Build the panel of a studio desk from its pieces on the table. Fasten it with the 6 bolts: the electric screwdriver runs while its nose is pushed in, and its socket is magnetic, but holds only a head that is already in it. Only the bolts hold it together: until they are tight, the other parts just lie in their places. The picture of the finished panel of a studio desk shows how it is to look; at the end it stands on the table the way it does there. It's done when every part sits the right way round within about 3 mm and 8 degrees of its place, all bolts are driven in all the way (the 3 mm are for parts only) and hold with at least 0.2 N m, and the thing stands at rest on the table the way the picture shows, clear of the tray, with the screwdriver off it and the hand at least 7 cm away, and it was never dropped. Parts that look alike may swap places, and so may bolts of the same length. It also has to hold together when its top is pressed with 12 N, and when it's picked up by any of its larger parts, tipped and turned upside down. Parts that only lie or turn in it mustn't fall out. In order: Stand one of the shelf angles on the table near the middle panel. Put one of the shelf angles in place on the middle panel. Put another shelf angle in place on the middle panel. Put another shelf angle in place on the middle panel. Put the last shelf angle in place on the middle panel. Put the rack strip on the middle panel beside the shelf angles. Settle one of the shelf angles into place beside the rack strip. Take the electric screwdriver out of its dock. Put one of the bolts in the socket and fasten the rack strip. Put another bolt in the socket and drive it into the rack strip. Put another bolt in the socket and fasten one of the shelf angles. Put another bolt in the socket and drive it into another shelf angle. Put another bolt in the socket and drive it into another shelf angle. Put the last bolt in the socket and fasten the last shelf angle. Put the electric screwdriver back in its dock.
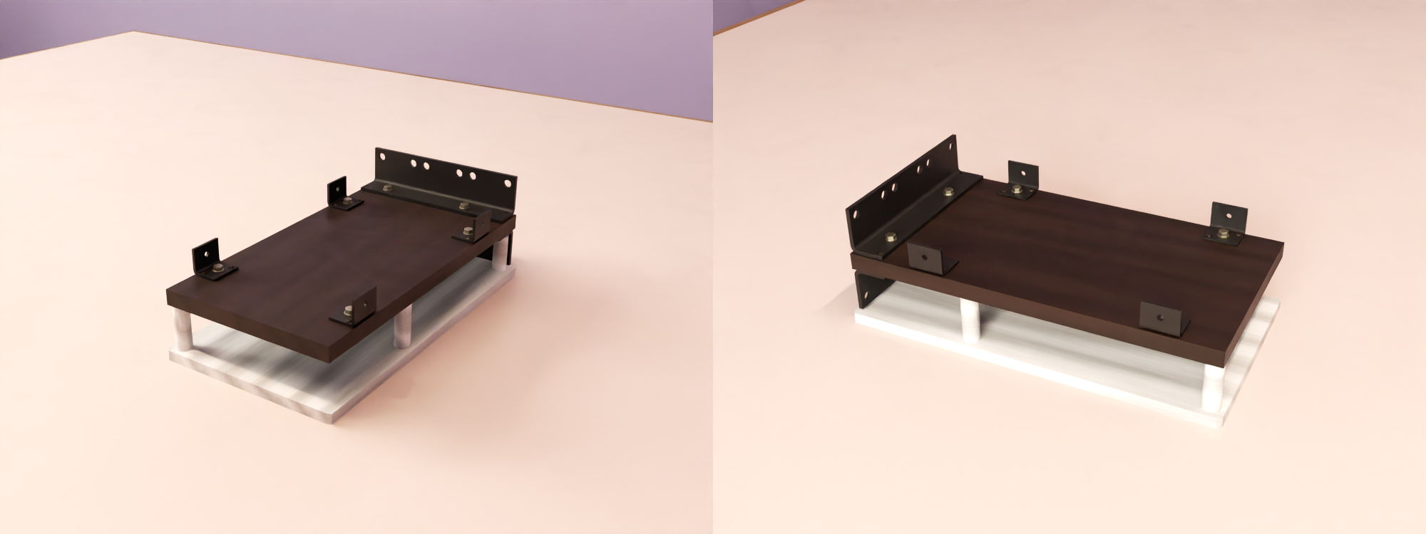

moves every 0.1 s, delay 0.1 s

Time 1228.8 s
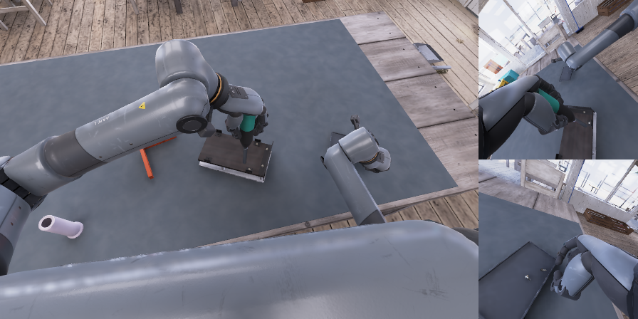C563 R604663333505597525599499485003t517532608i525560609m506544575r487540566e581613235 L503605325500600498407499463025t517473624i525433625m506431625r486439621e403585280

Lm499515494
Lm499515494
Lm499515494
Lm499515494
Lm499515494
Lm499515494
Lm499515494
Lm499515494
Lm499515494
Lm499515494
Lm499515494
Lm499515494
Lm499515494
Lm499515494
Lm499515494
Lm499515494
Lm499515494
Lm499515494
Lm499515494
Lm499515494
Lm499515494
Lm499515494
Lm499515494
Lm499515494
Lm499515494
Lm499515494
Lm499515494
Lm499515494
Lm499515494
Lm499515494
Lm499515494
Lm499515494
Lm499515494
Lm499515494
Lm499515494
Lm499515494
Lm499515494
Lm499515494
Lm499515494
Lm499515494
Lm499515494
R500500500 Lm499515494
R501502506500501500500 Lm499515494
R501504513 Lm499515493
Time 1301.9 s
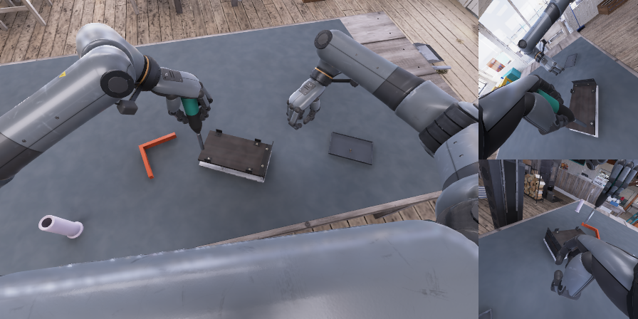C563 R552642355512596474412498452003t517533607i525560609m506544575r487540567e594576301 L470605337500600499407500463025t518473623i525433625m506431624r486439621e386577266

R528506494500470499500 Lm499515494
R527507494500470499500 Lm499515494
R527508494500469500500e499492505 Lm499515494
R527509492500469500500e504487504 Lm499515494
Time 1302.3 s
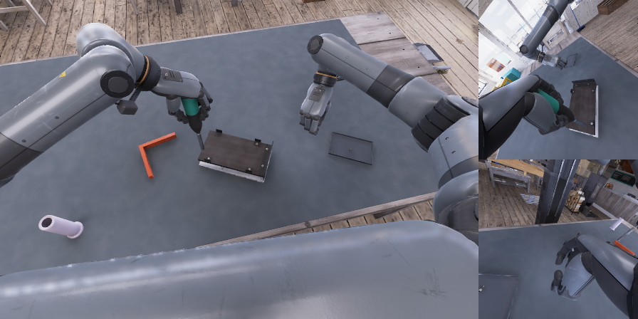C563 R566645353522596484448498415003t517533607i525560609m506544575r487540567e591574304 L470605337500600499407500463025t518473623i525433625m506431624r486439621e386577266

R526509491500470500500e508485502 Lt504463484m499515494
R525509490500470500500 Lm499515494
R526510489500470500500 Lm499515494
R526512488500470500500 Lt506463484m499515494
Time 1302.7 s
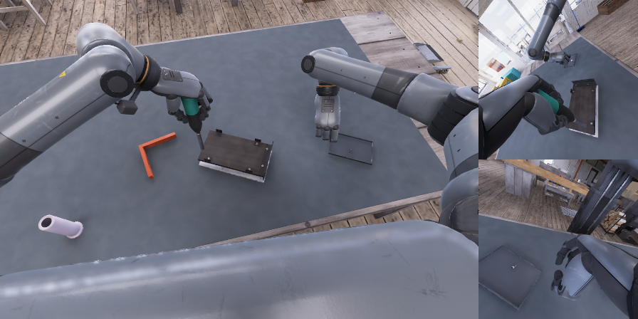C563 R577650349526596496491499400003t517533607i525560609m506544575r487540567e595570303 L470605337500600499407500463025t516473623i525433625m506431624r486439621e386577266

R526513487500470500500 Lm499515494
R525512486500470501500 Lm499515494
R525512486500470501500e519490485 Lm499515494
R526512487501470501500 Lm499515494
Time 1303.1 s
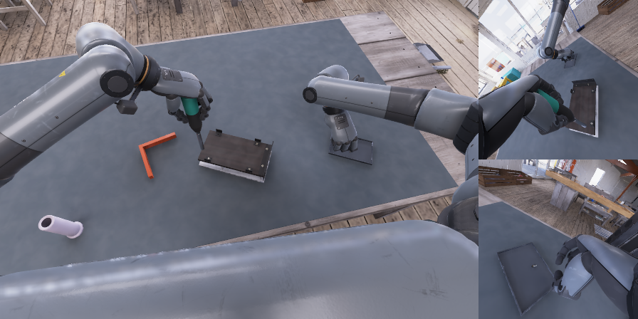C563 R588656344524597508536499407003t517533607i525560609m506544575r487540567e603568297 L470605337500600499407500463025t517473623i525433625m506431624r486439621e386577266

R521514490500476500500 Lm499515494
R513516493500484500500 Lm499515494
R506513497500492500500 Lm499515494
R502506498 Lm499515494
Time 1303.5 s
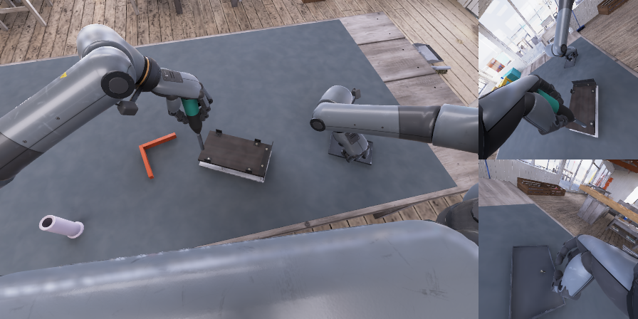C563 R594662342520597514560499420003t517533607i525560609m506544575r487540567e607567293 L470606337500600499407500463025t517473623i525433625m506431624r486439621e386577266

R500501500501500500500 Lm499515494
Lm499515494
R500499499500500500500 Lm499515494
Lm499515494
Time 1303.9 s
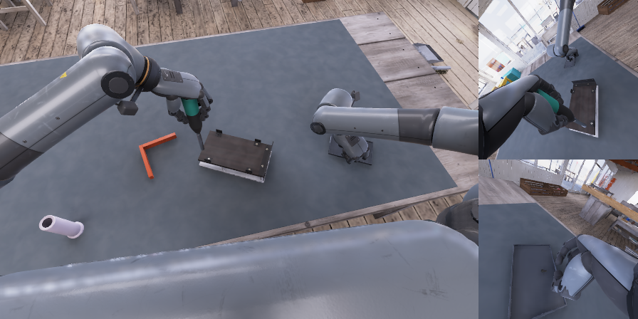C563 R594662341520597515560500420003t517533607i525560609m506544575r487540567e607568293 L470606337500600499407500463025t517473623i525433625m506431624r486439621e386577266

Lm499515494
Lm499515494
Lm499515494
Lm499515494
Lm499515494
Lm499515494
Lm499515494
Lm499515494
Lm499515494
Lm499515494
Lm499515494
Lm499515494
Lm499515494
Lm499515494
Lm499515494
Lm499515494
Lm499515494
Lm499515494
Lm499515494
Lm499515494
Lm499515494
Lm499515494
Lm499515494
Lm499515494
Lm499515494
Lm499515494
Lm499515494
R501500501 Lm499515494
R506504505500501500500 Lm499515494
R509507509500502500500 Lm499515494
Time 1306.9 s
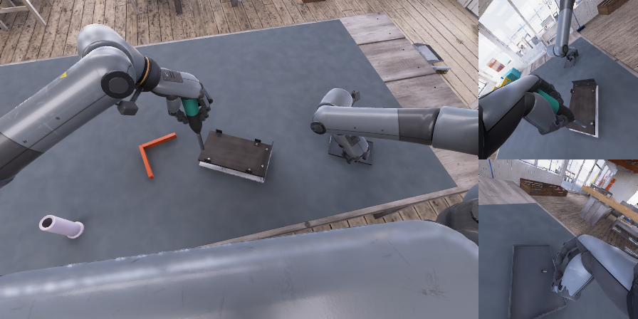C563 R594663342520597515560500420003t517533607i525560609m506544575r487540567e607568293 L470606337500600499407500463025t517473623i525433625m506431624r486439621e386577266

R509509509 Lm499515494
R508509507501501500500 Lm499515494
R505509503 Lm499515494
R501508500 Lm499515494
